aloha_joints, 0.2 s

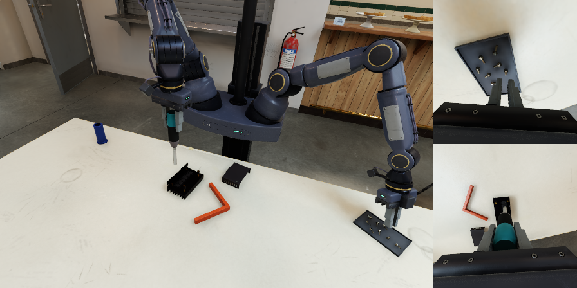R joints -12 33 13 89 -27 69 47, 477 -88 1040, 0 0 -100, -18 -98 0, 34. L joints 57 42 -2 86 -2 17 -25, 376 642 799, 28 19 -94, -57 82 0, 11. Torso joints 541. Base. Camera 1037 223 1420, -78 -24 -57, -33 94 6
[0.988, 0.735, -0.032, 1.498, -0.031, 0.293, -0.428, 0.10, -0.214, 0.570, 0.233, 1.561, -0.473, 1.213, 0.818, 0.30, 0.541, 0.000, 0.000, 0.000]

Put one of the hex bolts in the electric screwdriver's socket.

[0.968, 0.764, -0.061, 1.498, -0.025, 0.252, -0.395, 0.10, -0.214, 0.568, 0.233, 1.561, -0.472, 1.215, 0.817, 0.21, 0.541, 0.000, 0.000, 0.000]
